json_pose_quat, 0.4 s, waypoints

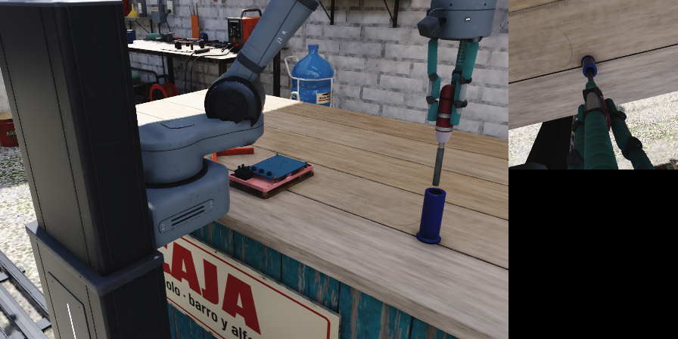R 448 -344 1023, 0 -1 -100, 51 -86 1, 31. Base. Camera -356 -622 1242, 67 64 -38, 69 -73 -2
{"arm": {"position": [0.448, -0.344, 1.023], "rotation": [0.003, 0.964, 0.265, 0.001], "gripper": 0.031}, "base": [0.000, 0.000, 0.000]}

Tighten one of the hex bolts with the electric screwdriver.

{"arm": {"position": [0.464, -0.277, 1.037], "rotation": [0.001, 0.964, 0.266, 0.001], "gripper": 0.000}}
